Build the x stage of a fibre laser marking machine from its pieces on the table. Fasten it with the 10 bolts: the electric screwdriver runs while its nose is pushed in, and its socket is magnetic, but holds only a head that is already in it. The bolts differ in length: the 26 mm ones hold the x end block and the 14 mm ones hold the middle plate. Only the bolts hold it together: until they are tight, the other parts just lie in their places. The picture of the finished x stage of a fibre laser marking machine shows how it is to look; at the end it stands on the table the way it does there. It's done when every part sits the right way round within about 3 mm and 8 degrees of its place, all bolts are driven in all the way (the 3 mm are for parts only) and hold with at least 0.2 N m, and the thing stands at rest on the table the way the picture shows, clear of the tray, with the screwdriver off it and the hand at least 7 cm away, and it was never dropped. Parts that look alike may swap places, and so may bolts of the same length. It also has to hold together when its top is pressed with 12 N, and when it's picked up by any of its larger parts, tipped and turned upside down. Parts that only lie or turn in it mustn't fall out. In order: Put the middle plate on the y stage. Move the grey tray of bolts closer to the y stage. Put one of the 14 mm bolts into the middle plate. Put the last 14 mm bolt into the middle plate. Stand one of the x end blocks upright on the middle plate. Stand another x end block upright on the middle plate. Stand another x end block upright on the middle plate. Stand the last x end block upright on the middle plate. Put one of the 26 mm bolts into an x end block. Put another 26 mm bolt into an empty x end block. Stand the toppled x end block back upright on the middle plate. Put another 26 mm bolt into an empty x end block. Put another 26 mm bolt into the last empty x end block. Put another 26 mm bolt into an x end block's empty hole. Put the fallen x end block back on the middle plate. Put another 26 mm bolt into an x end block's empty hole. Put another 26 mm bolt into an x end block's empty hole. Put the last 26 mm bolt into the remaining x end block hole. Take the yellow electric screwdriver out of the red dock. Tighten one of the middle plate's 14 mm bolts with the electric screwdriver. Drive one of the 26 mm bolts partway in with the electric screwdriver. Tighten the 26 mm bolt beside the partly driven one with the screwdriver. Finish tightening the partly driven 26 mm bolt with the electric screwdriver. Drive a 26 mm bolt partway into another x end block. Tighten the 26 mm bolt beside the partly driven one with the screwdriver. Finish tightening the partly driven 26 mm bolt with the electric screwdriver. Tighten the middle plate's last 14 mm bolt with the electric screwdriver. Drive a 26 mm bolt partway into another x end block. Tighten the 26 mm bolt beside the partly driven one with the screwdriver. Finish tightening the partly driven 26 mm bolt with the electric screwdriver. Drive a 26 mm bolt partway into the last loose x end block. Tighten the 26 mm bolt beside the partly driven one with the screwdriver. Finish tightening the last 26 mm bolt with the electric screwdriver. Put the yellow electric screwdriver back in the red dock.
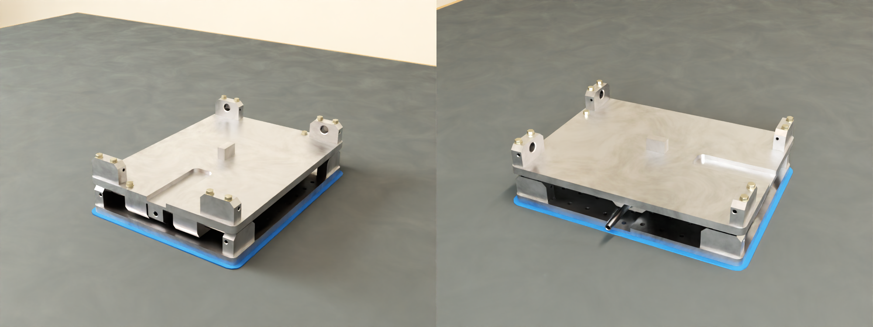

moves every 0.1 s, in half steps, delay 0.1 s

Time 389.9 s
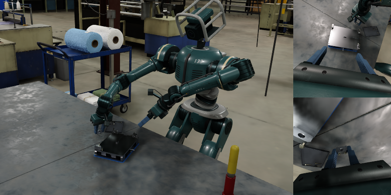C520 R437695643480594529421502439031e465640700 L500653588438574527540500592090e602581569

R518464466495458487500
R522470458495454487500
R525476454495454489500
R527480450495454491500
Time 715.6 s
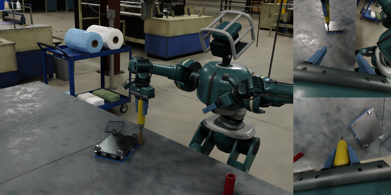C520 R499636574500600500428500569034e489599646 L569619551443563553568501573090e674596531

R572486483 L504500500
R572484485e523474474
R572486485
R572488483
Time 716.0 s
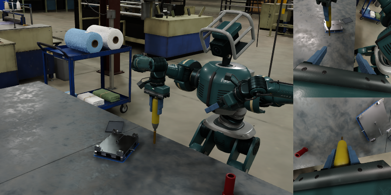C520 R515633571500600500428500569034e494594640 L571619551443563553568500573090e676597531

R572488481
R574488481
R574490481
R566492483
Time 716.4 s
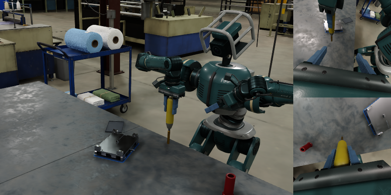C520 R531631567500600500428500569034e500591633 L571619551443563553568500573090e676597531

R558492486
R543494490
R529494495
R514496497
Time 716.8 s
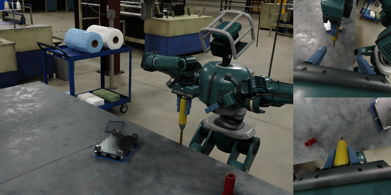C520 R543630564500600500428500569034e506590627 L571619551443563553568500573090e676597531

hold
hold
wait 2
B500501500
B500505500
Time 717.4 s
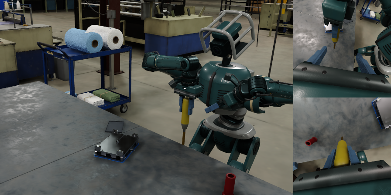C520 R545630563500600500427500569034e507589626 L571619551443563553568500573090e676597531

B500510500
B500515500
B500519500
B499523500
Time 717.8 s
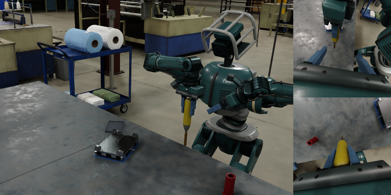C520 R548630561500600500428500569034e510589623 L574619549443563553568500573090e678597529

B499527499
B500530499
B500532500
B499534500
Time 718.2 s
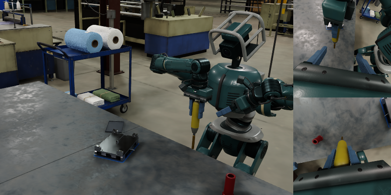C520 R556630553500600500428500569034e518589616 L582619541443563553569500573090e686597521

B499536500
B500537499
B500537499
B499537500
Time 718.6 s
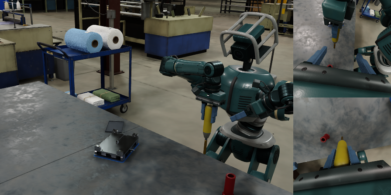C520 R567630542500600500428500569034e529589605 L593619530443563553569500573090e698597510

B499535500
B500534500
B500531499
B500529499
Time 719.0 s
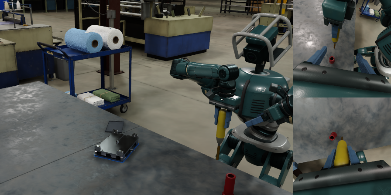C520 R578630532500600500428500569034e541589594 L604619520443563553569500573090e709597499

B499525500
B499521500
B500517500
B500512500
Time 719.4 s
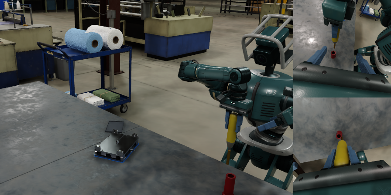C520 R587630524500600500428500569034e549589587 L613619512443563554569500573090e717597491

B500508500
hold
hold
hold
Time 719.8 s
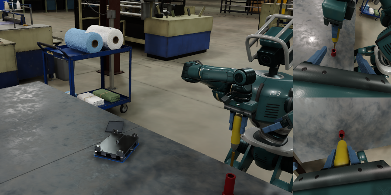C520 R589630521500600500428500569034e552589584 L615619509443563553569500573090e720597489

hold
hold
hold
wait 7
R500502500 L506492499
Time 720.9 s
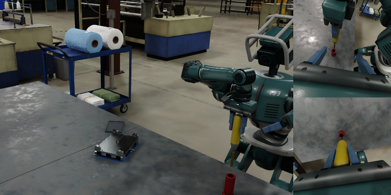C520 R589630521500600500428500569034e551589584 L615619509443563553569500573090e719597489

R500504498 L512484497
R502508498 L525472494
R502510496 L539464494
R502510496500498500500 L547460493
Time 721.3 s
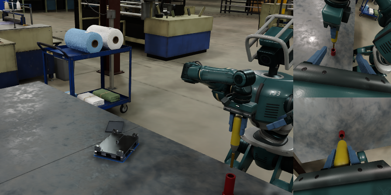C520 R589632521500600500428500569034e551590584 L619614508443563553569500573090e721598490

R502508496 L549466491
L539476492
R500500500 L527486493
hold
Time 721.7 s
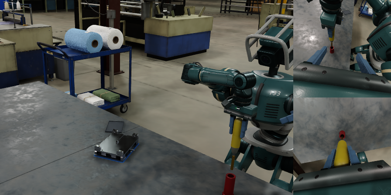C520 R589633520500600500427500569034e551591583 L628608507443563553569500573090e727601492

hold
L500500500
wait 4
R500500500
R500510500
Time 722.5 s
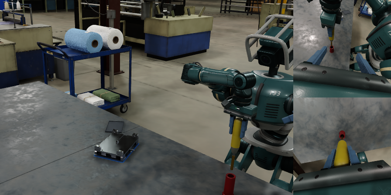C520 R589633520500600500427500569034e551591583 L629607506443563553569500573090e728602492

R500524502
R502540502
R502550502
R500558500
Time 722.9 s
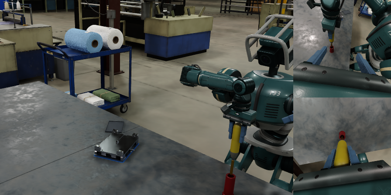C520 R590640521500600500427500569034e550594583 L629607506443563553569500573090e728602492

R500558500
R500560500
R498554498
R498544500
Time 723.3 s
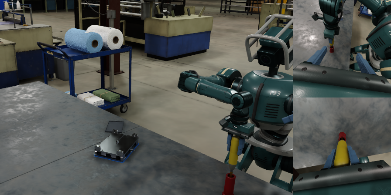C520 R589654521500600500427500569034e548600582 L629607506443563553569500573090e728602492

R502532500
R502522500
R502512500
hold
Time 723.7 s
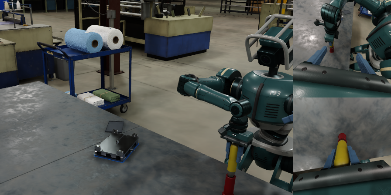C520 R589661520500600500427500569034e547604582 L629607506443563553569500573090e728602492

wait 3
R500498500
R500502500
R500506502
R500506502
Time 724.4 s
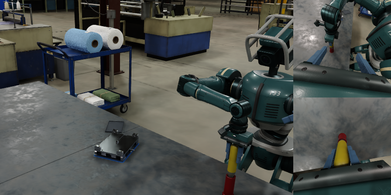C520 R589661520500600500427500569034e547605582 L629607506443563553569500573090e728602492

R500506502
R500508500
R500508500
R500498500
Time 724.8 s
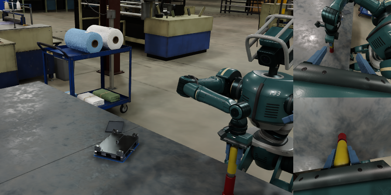C520 R590663521500600500427500569034e547606582 L629607506443563553569500573090e728602492

hold
hold
hold
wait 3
R500500500500500500518
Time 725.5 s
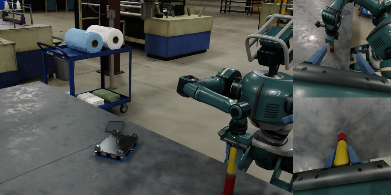C520 R590663521500600500427500569034e547605582 L629607506443563553569500573090e728602492

hold
hold
hold
R500498500
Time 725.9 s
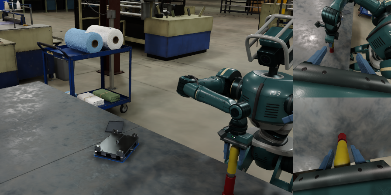C520 R590663521500600500427500569052e547605582 L629607506443563553569500573090e728602492

R500494500
R500486500
R500478500
R500466500500500500504
